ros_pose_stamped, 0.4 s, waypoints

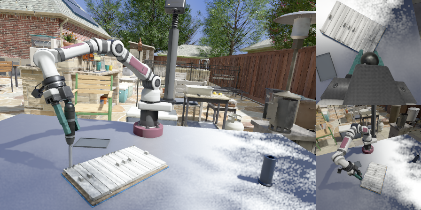R 460 -225 163, 14 41 -90, 95 -31 1, 31. Camera 1064 57 396, -98 -1 -21, -3 100 7
pose: {position: {x: 0.4599, y: -0.2250, z: 0.1629}, orientation: {x: -0.788, y: -0.573, z: -0.183, w: 0.129}}
gripper: {position: 0.0311}

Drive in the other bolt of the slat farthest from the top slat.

pose: {position: {x: 0.4599, y: -0.2241, z: 0.1531}, orientation: {x: -0.786, y: -0.577, z: -0.181, w: 0.130}}
gripper: {position: 0.0000}
